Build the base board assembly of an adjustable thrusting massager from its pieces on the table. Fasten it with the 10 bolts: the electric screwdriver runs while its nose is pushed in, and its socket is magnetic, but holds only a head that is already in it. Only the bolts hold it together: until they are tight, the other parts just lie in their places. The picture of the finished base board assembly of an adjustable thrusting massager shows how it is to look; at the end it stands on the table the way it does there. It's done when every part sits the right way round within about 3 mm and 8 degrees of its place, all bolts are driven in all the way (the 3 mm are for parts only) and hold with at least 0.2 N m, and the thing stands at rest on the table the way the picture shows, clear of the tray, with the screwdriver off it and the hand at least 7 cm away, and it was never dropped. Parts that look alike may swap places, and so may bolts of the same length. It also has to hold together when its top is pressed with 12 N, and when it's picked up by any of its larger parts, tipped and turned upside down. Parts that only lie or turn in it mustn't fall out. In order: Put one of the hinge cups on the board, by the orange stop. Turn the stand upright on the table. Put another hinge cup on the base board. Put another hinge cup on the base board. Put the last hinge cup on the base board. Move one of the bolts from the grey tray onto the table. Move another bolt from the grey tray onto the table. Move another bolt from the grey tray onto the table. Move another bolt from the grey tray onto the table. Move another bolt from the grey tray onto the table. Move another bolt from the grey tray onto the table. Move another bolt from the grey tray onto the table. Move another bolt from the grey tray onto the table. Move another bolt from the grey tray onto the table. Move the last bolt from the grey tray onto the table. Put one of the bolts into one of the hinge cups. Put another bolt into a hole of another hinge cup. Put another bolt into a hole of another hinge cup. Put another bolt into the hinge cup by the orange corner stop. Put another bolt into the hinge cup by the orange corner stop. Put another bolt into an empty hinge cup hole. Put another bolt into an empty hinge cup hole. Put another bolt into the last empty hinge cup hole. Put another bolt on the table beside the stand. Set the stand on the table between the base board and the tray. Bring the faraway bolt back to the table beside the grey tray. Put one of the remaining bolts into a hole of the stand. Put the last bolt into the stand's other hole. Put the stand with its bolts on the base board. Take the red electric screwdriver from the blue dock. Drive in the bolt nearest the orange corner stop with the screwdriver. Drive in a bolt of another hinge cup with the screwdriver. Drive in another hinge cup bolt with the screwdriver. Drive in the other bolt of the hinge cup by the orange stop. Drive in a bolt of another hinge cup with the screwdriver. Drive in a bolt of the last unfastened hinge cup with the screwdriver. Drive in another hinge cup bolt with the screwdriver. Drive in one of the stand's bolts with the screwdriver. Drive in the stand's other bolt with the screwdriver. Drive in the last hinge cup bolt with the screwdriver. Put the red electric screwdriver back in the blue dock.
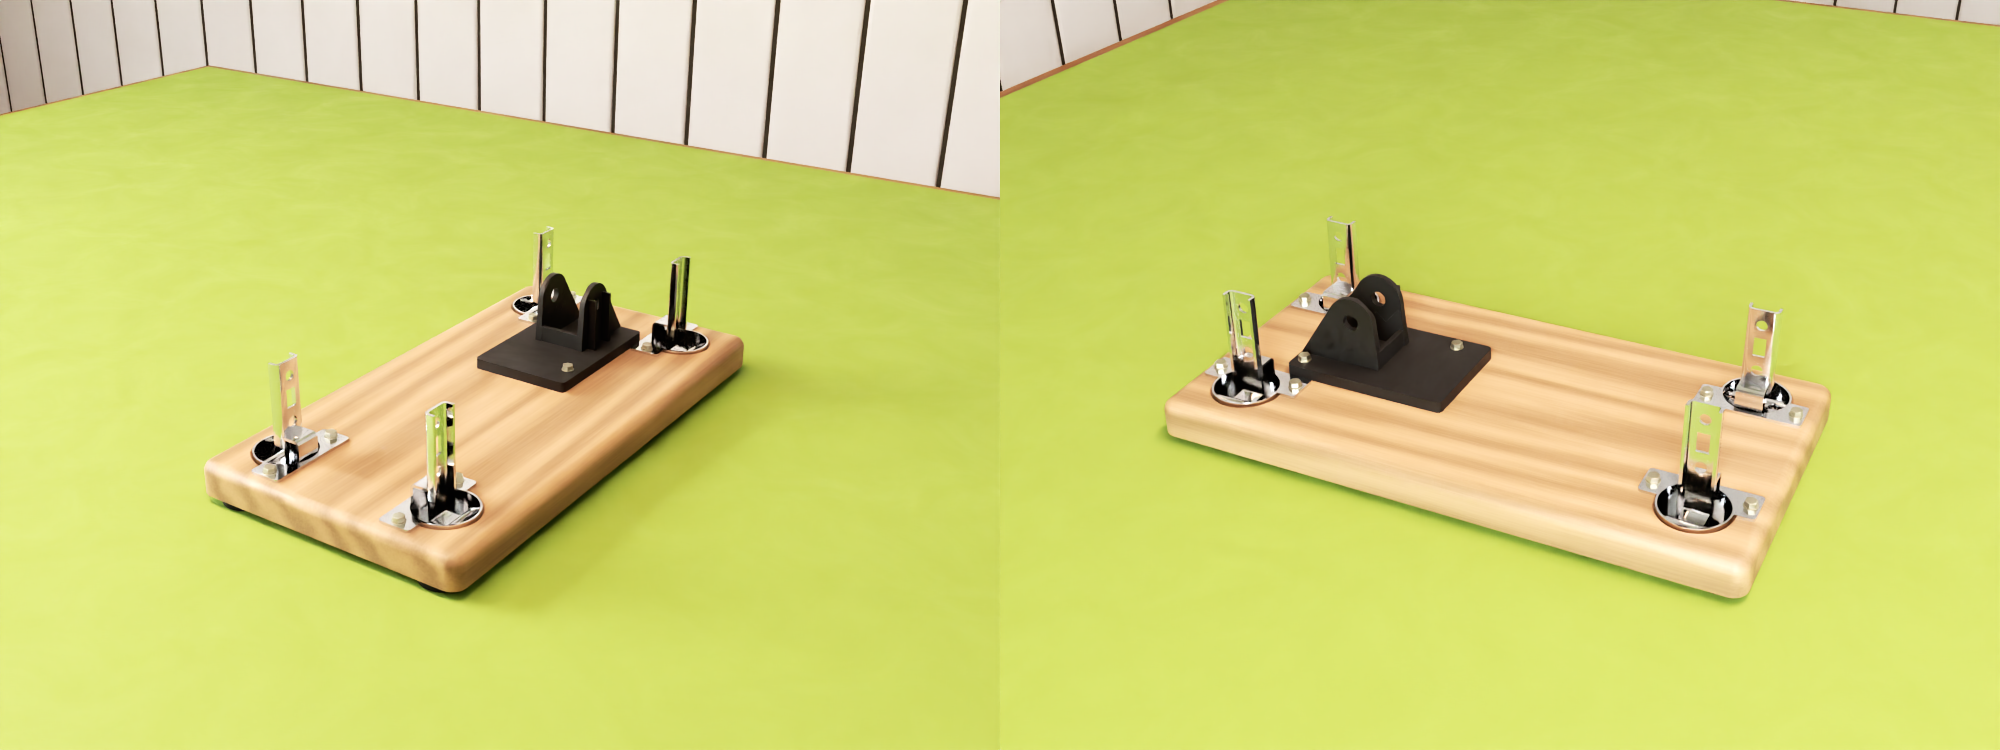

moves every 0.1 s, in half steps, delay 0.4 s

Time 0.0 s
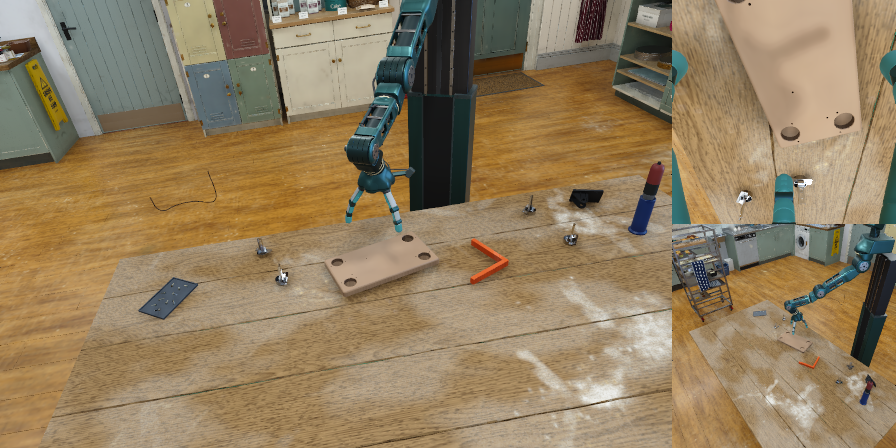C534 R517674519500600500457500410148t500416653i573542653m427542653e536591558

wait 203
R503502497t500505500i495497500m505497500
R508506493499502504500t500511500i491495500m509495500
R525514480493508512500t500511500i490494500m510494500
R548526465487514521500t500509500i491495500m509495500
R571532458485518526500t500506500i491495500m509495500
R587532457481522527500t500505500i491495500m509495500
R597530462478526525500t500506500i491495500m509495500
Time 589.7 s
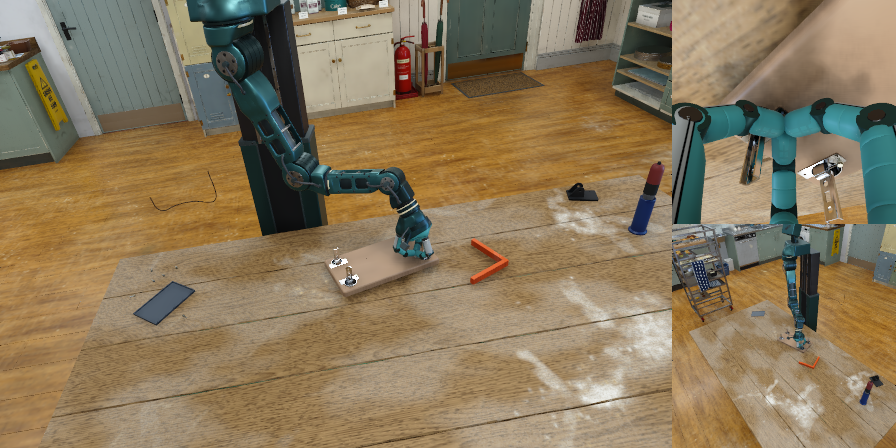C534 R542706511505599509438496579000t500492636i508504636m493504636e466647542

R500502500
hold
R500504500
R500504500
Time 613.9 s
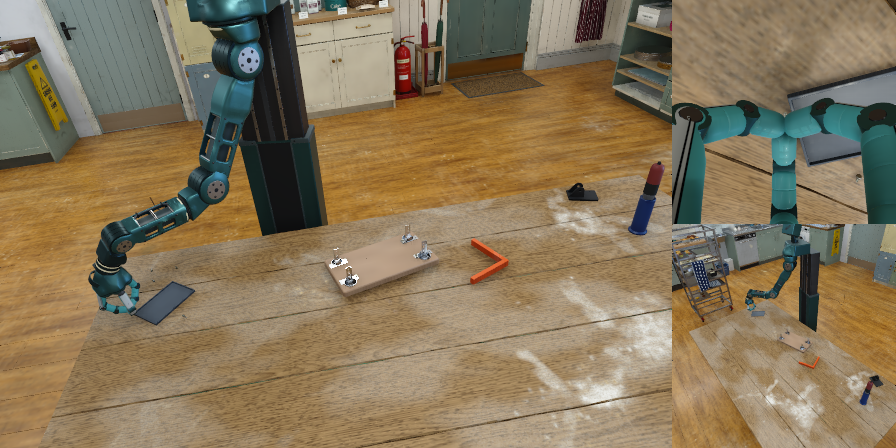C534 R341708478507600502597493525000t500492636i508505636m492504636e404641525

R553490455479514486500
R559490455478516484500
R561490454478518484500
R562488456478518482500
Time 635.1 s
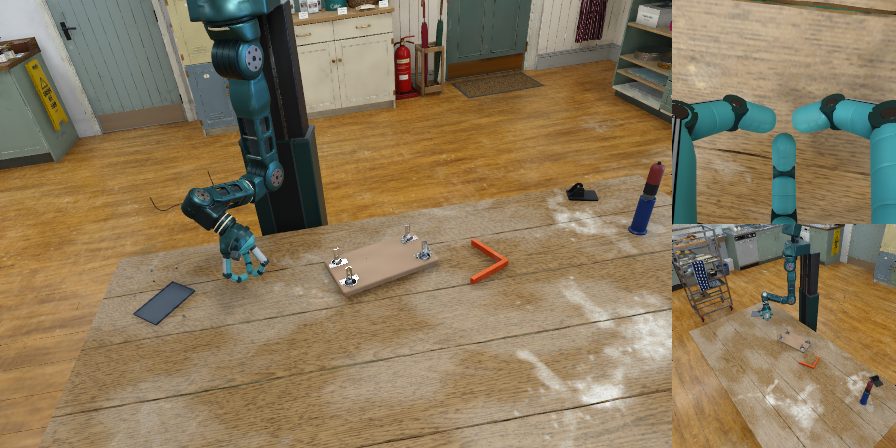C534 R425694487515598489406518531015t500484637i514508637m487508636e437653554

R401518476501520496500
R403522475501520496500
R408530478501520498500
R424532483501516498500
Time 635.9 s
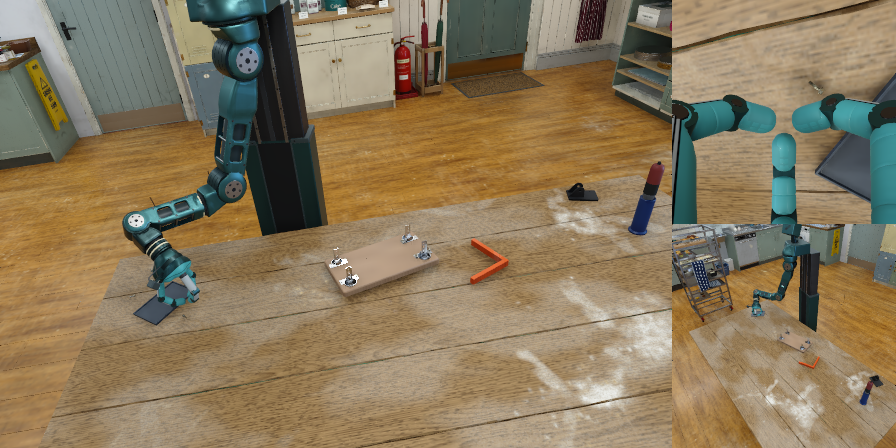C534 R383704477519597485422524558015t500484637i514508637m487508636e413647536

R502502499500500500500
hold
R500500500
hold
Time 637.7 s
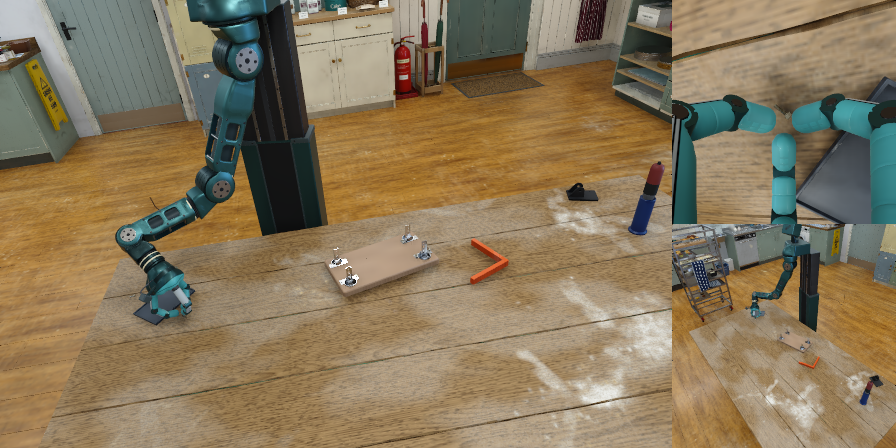C534 R378712475519597485423524559015t500484637i514508637m487508636e406644531

hold
Rt500504500i497499500m502499500
Rt500505500i496498500m504498500
Rt500505500
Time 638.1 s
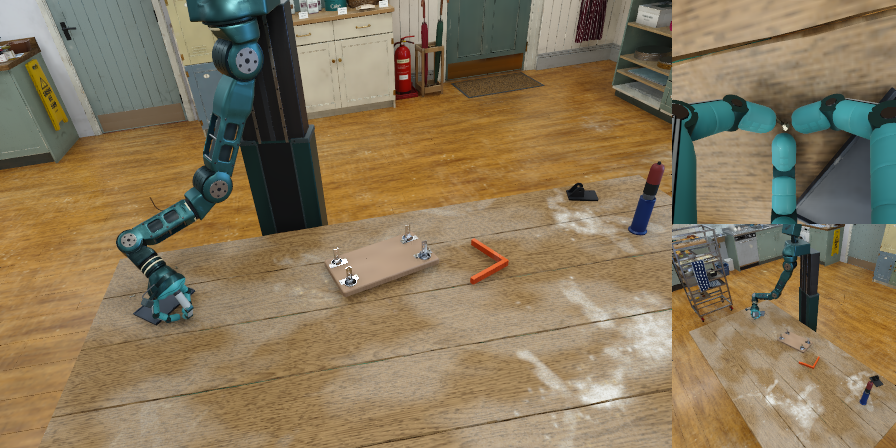C534 R378714475519597485422524558015t500484637i513508636m487508636e404643530

Rt500505500i496498501m504498501
Rt500504500i496498500m504498500
Rt500504500i496498500m499500500
Rt500504501i495497500
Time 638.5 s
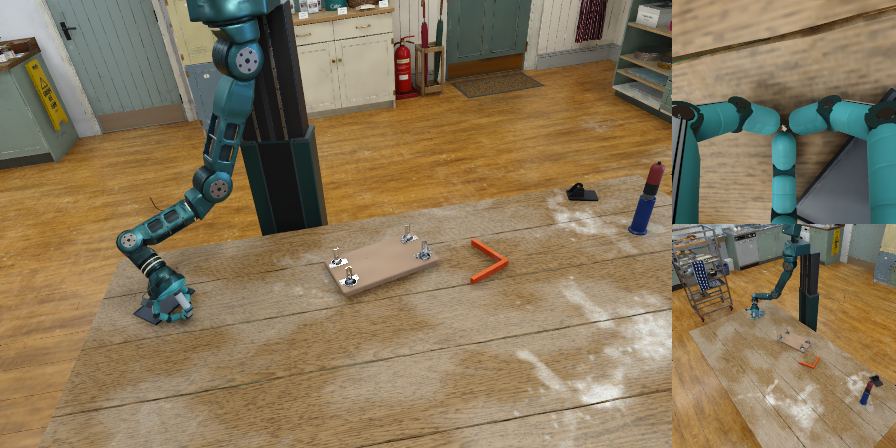C534 R378714475519597485422524558008t500488637i511506636m489506636e405643530

Rt500500499i497499498m503498498
Rt500501498i495497495m506496496
Rt500502498m507496496
hold
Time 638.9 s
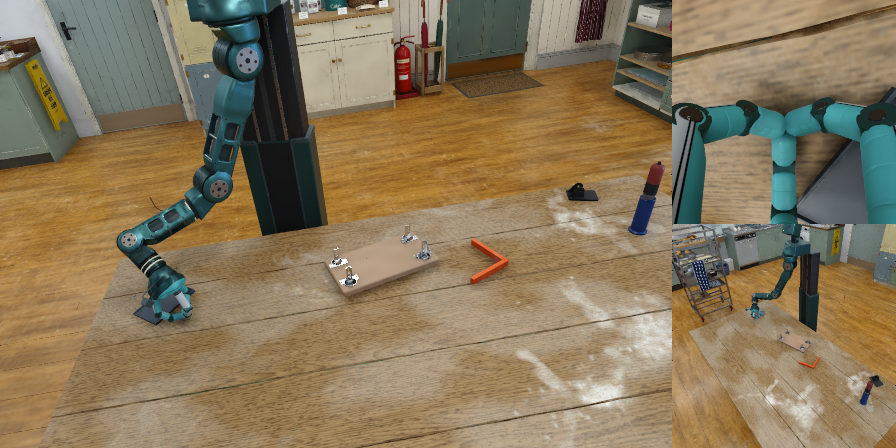C534 R378714475519597485422524558002t500493636i508505637m491505637e405643530

Rt500502499
hold
hold
hold
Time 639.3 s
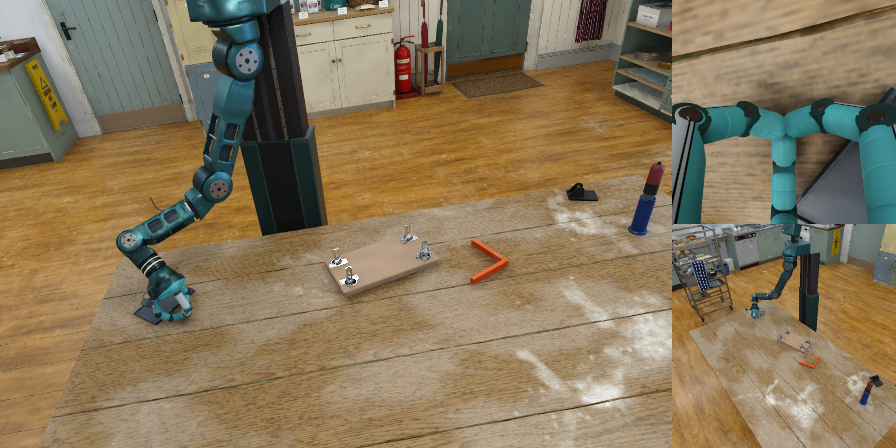C534 R378714475519597485422524558001t500493635i508504636m491505636e405643530

hold
Rt500501500i496498497m505497497
R502498499m504498497
R500494500t500500501i497498498
R499488498m503498498
R492484500507506504500i498499498
R484484501519514507500
R472486498529526512500
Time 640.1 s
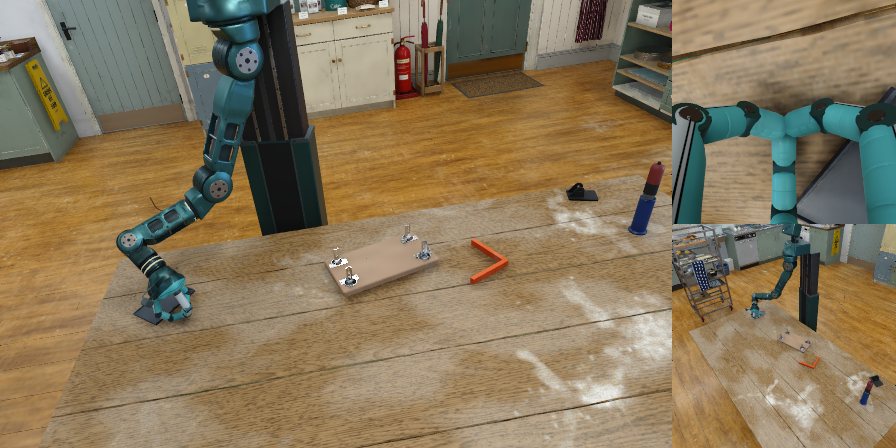C534 R378714475519597486422524558001t500493635i508504636m491505637e405643531

R459486496539538519500
R453484489540550523500
R452484479536556529500t500501499m502499499
R457486475525552528500i499499499
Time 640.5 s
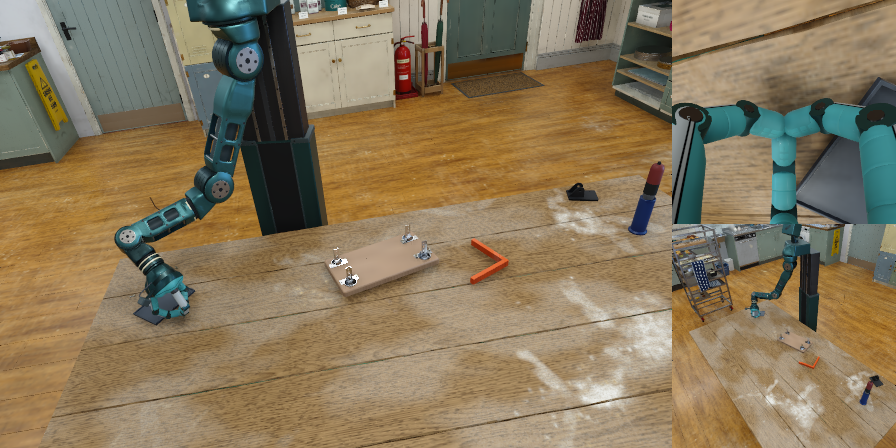C534 R377711475516598491424518563001t500492636i508504636m492505636e405643530

R468490476516544524500
R480494481507530517500i499499499
R492500488503516510500i499499499
R496504495i499499499
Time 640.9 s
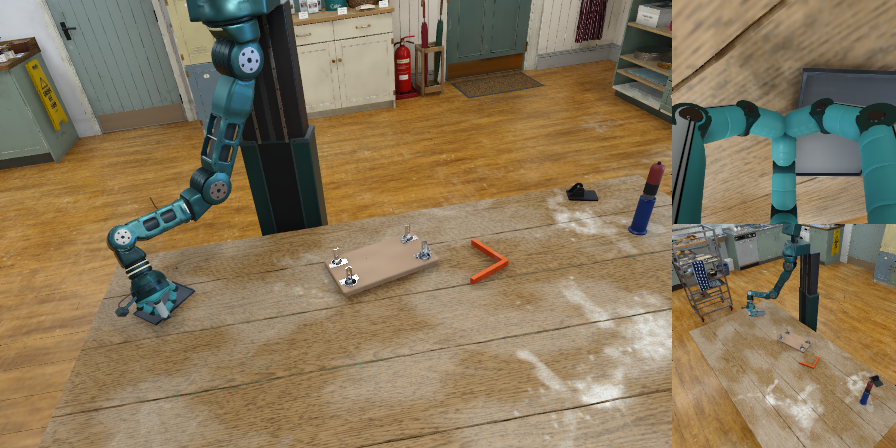C534 R366708474501599517451486586001t500492636i508504636m492505636e405641524

R499504498i499499499
Ri499499499
R500502500i499499499
Ri499499499
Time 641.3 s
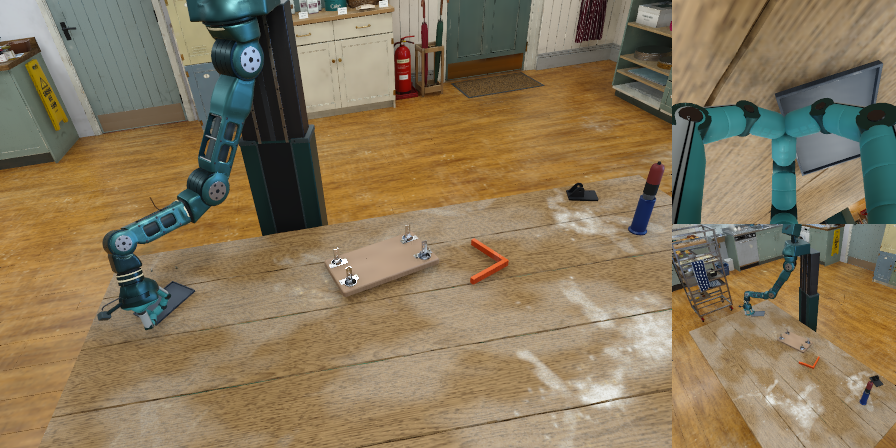C534 R361707470494597525475474593001t500492636i508504636m492505636e405639520

Ri499499499
Ri499499499
Ri499499499
Ri499499499
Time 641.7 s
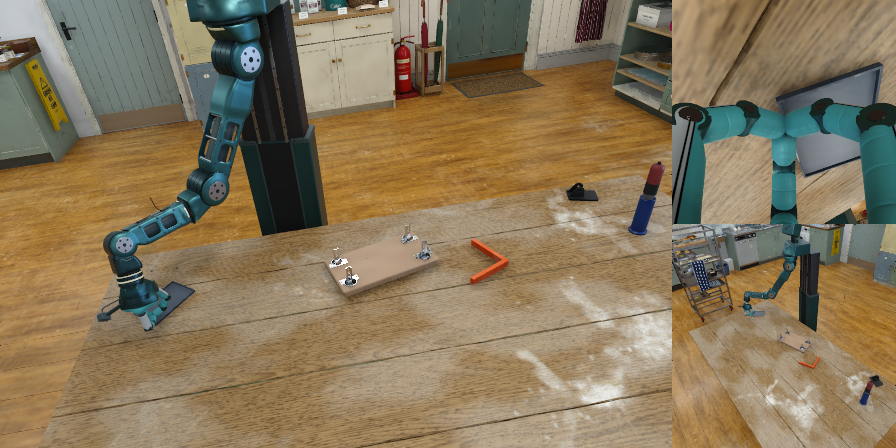C534 R361708469493597525476474593001t500492636i508504636m492505636e405639520

Ri499499499
Ri499499499
Ri499499499
Ri499499499
Ri499499499
Ri499499499
Ri499499499
Ri499499499
Ri499499499
Ri499499499
Ri499499499
Ri499499499
Ri499499499
Ri499499499
Ri499499499m501499499
Ri499499499
Ri499499499
Ri499499499
Ri499499499
Ri499499499
Ri499499499
Ri499499499
Ri499499499
Ri499499499
Ri499499499
Ri499499499
Ri499499499
R499502502i497498497m504498497
R496506507t500502499i496498497
R495510512m505497497
R496512514
R496512514
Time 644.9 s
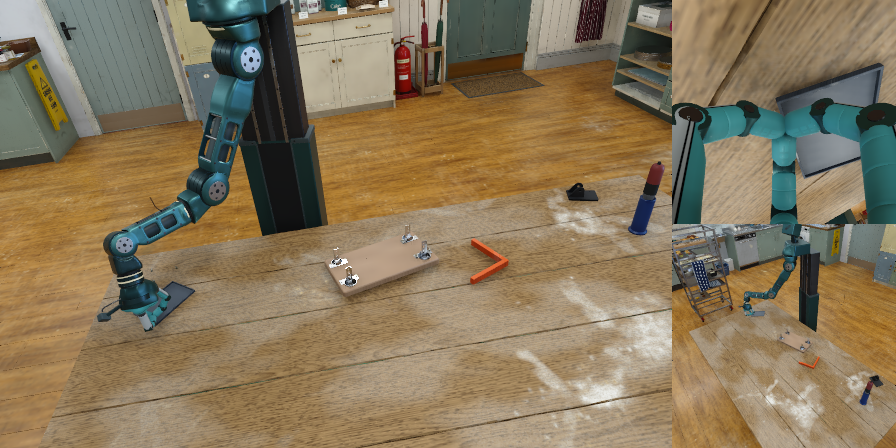C534 R361708469493597525476474593001t500492636i508504636m492505636e405639520

R495510512
R497510509
R497508505
R500506500
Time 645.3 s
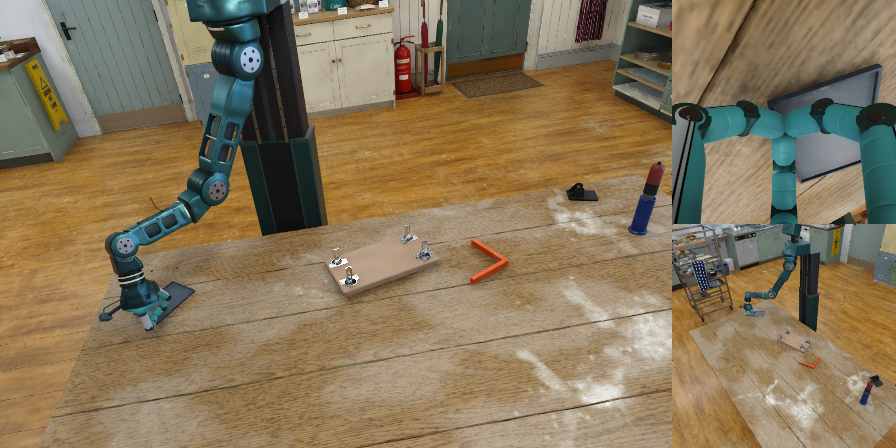C534 R360710472494597525476474593001t500492636i508504636m492505636e405640521

R499506498i495497497
R501504498
R501502498
R501500496
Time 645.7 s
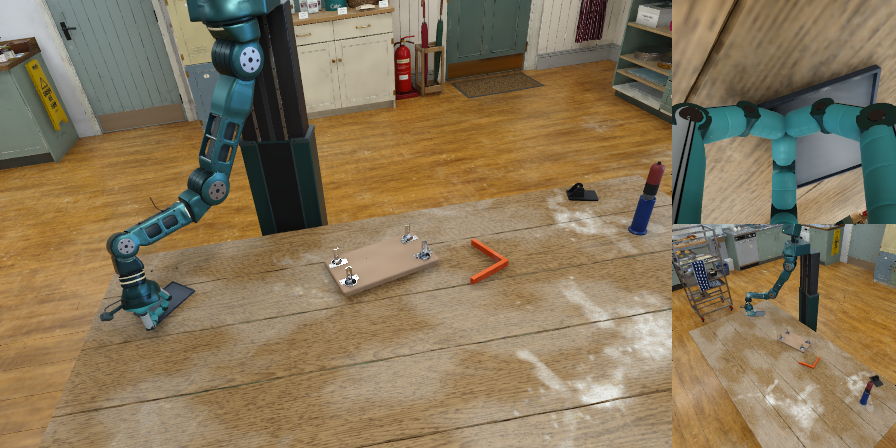C534 R359712474494597525476474594000t500493635i508505637m492505637e405640522

R501498496
R501496496
R501496496
R500496494498502501500
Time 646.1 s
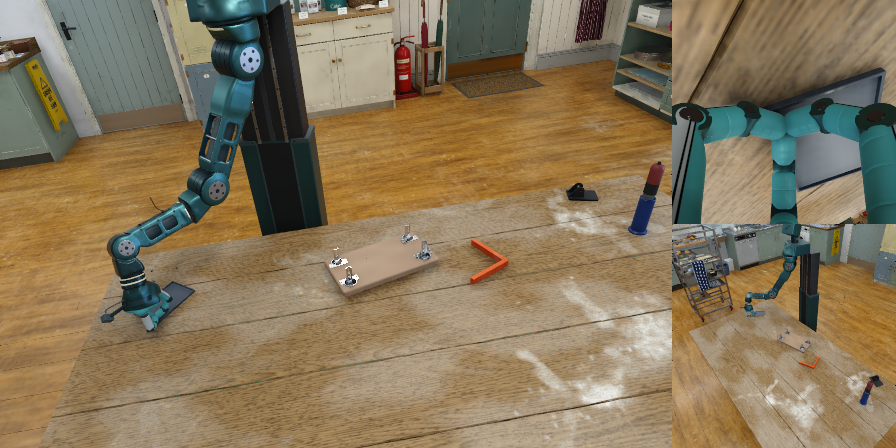C534 R359712473494597525476474593000t500493635i508504637m492505637e405640522

R503496495
R503496495493500498500
R501498496486500496500
R501500498482500495500
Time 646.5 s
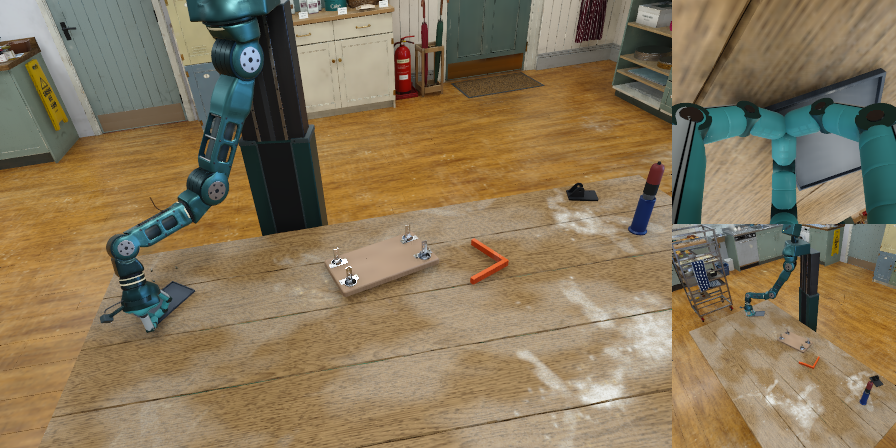C534 R360712472493597525476474594000t500493635i508504637m492505637e404639521

R501500498480500496500
R501500498477500494500
R501502498477500494500
R500502500475500495500
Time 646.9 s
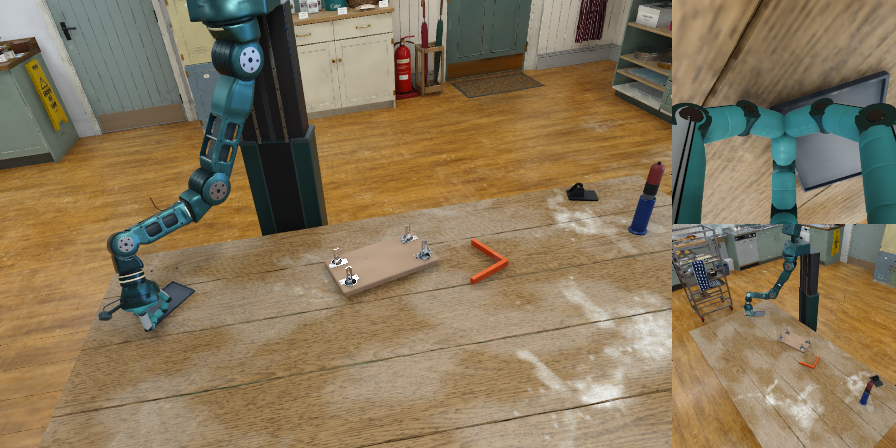C534 R360711471495598518476482595000t500492636i507504637m492505637e405640523

R501502502472500492500
R499502502470500492500
R499504502469500493500t500503497
R500504500468500491500
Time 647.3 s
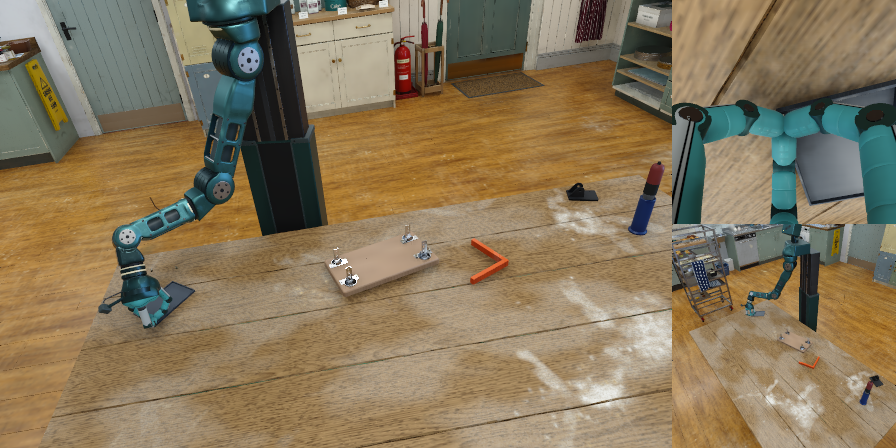C534 R360711470499600501475499597000t500492637i507504636m492505636e406643528

R502504499470500490500
R500506500477500494500
R500506500489500497500i496498497
R502504499504500501500
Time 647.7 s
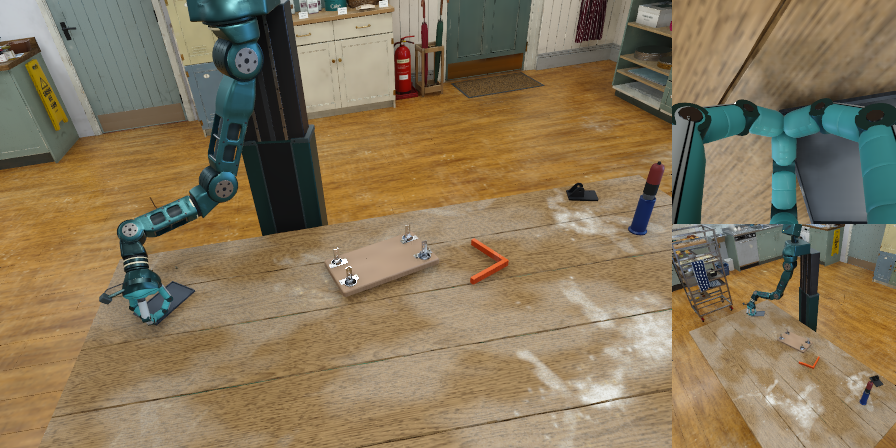C534 R360711470505597478476522595001t500492637i507504636m492505636e407645534

R501504498518498505500
R501504498527500506500
R501504498531500507500
R502504499531500507500
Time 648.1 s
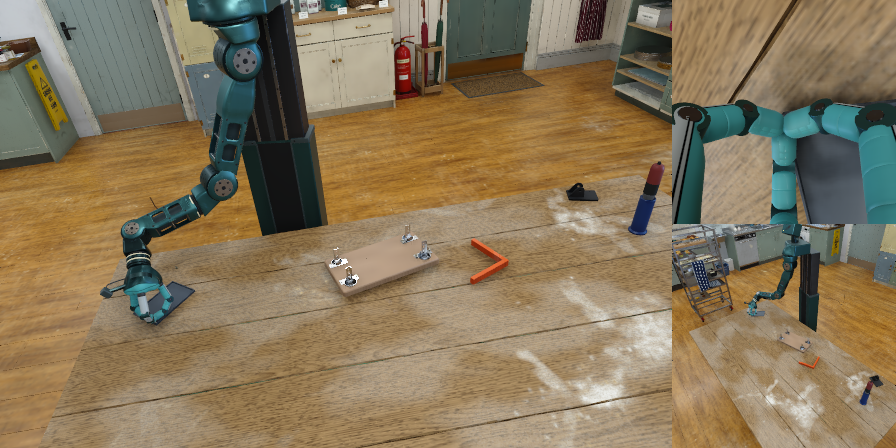C534 R360711470508593465477536591000t500491637i507504636m492504636e407646537

R502504499529500506500
R499504498527500506500
R499504498530500508500
R502502499523500506500
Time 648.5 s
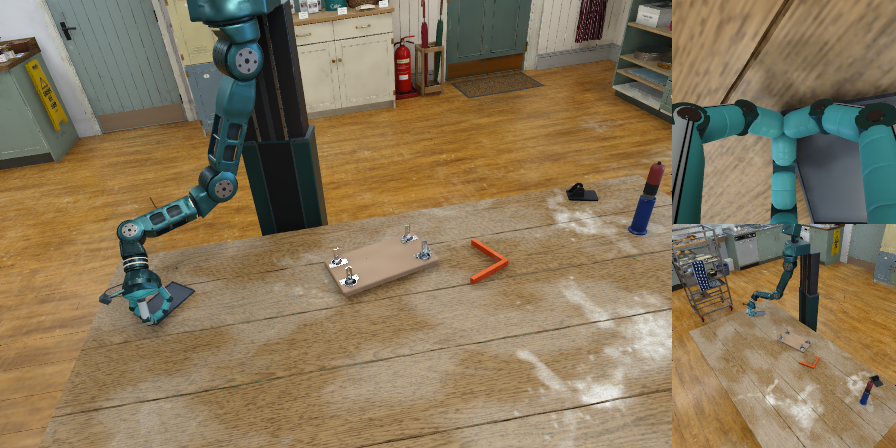C534 R360711470503599484476517596000t500491636i507504636m492504636e407645534

R502498501511500503500
R501494502
R499492502
R501490502
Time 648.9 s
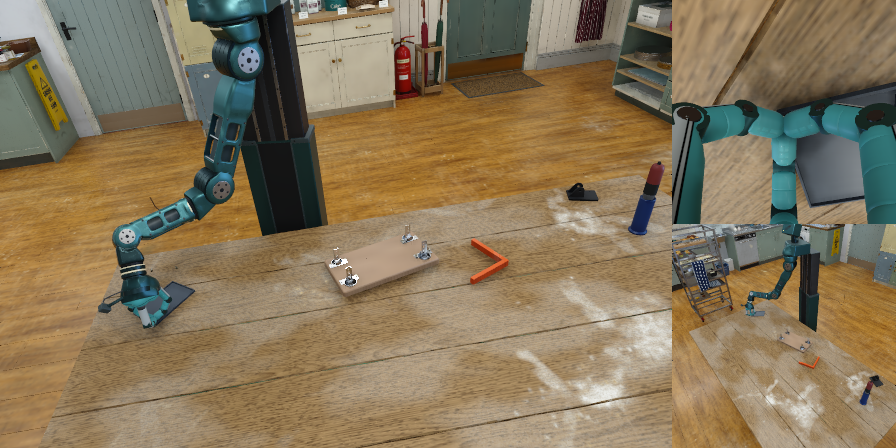C534 R360711470498600504475496597000t500492636i507504636m492504636e406643528

R504490499
R510492497
R517494493
R517496493
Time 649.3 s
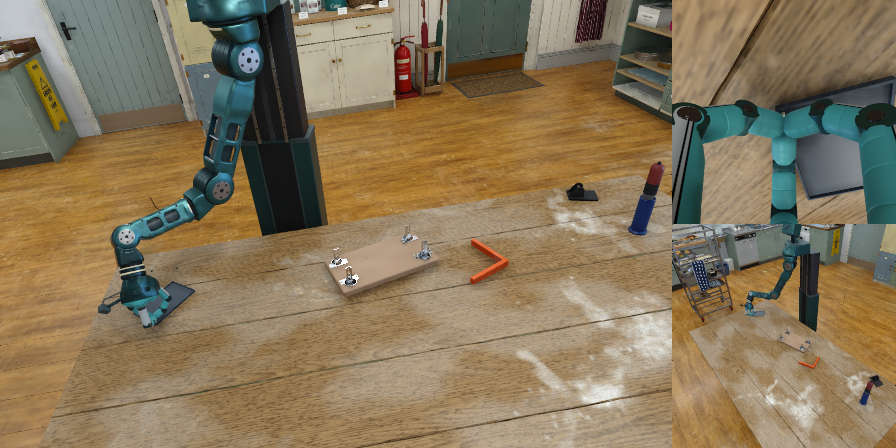C534 R360710470498600506475493597000t500492636i507504636m492504636e406643527

hold
hold
hold
hold
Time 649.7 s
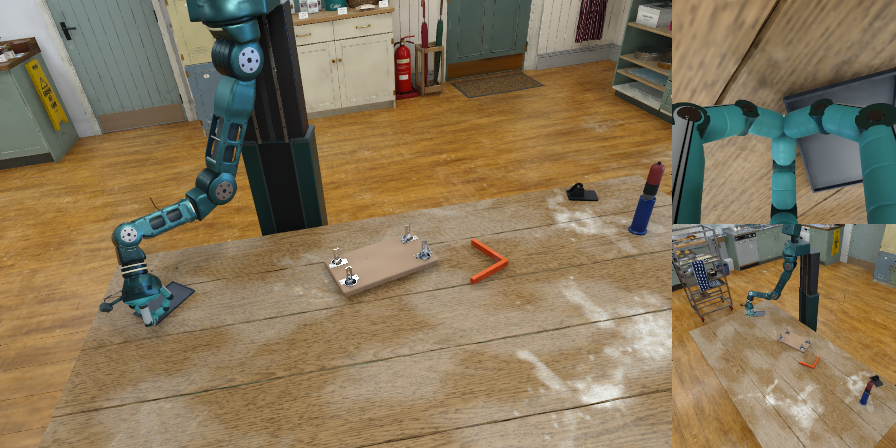C534 R363708469498600506475493597000t500492636i507504636m492504636e408643527

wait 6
R500498500i497498498m503498498
R501494502t500502499
R507486504500498500500i498499498
R519478507502496499500
R535472510502494499500i498499499m502499498
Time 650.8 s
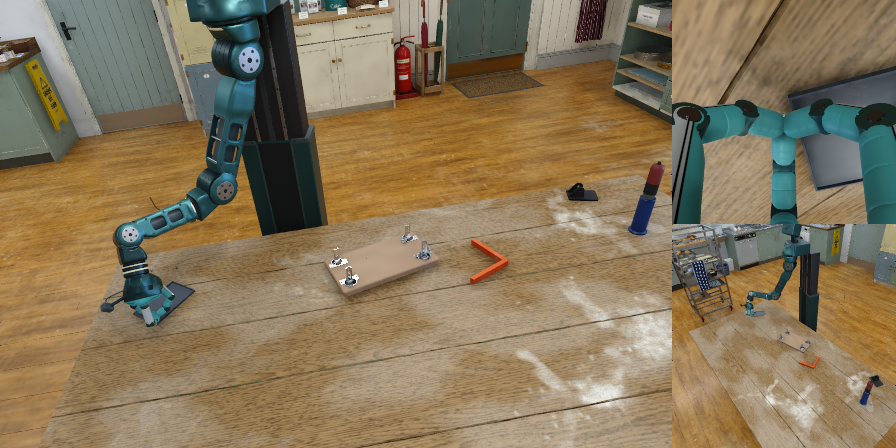C534 R363708469498600506475493597000t500492636i507504636m492504636e408644527

R555472517500488500500
R569476521500484500500
R575480525502484499500
R575484527502484499500
